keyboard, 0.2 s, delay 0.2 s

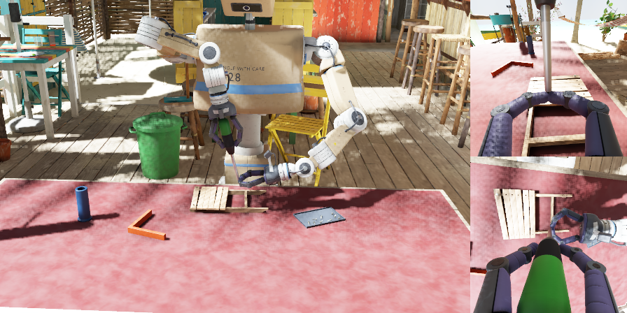R -18 593 1592, 20 98 -1, 98 -20 -5, 28, tips 0 -22 146, 0 22 146. L 13 731 1587, -97 25 5, 5 0 100, 0, tips 0 7 130, 0 -7 131. Base. Camera 828, 0 37 93, 100 0 0

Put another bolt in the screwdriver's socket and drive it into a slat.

R> r3 x15
